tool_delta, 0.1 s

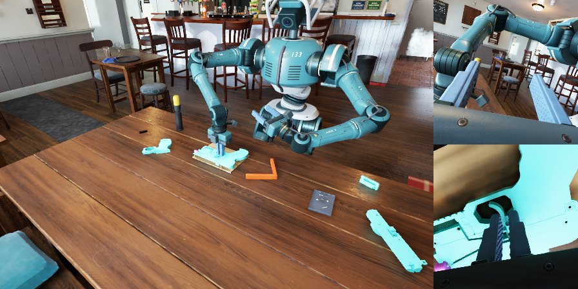R 3 644 1011, 3 100 3, 72 0 -69, 10. L 171 405 941, -56 -27 78, 82 -5 57, 65. Base. Camera 1443, -1 51 86, 100 3 0

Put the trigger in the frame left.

R500500500500500500515 L500500500500500500500
